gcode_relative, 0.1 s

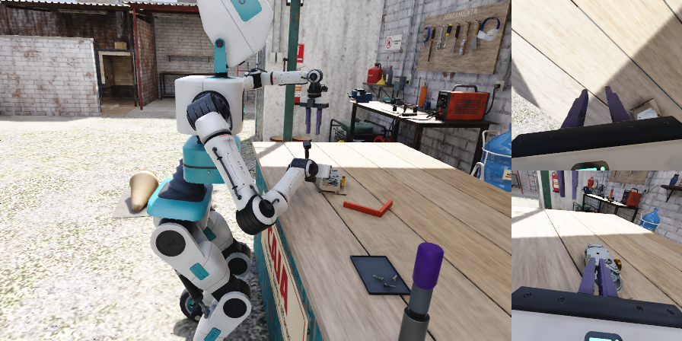R 462 76 75, 47 83 -31, 87 -48 5, 8. L 478 417 166, 5 2 -100, 81 -59 3, 39. Base. Camera 166 -1172 479, 2 95 -31, 100 -2 3

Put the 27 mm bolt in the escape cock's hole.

T1 G91 G1 X0.2 Y0.8 Z-0.4 A0.0 B0.0 C0.0 S0.2
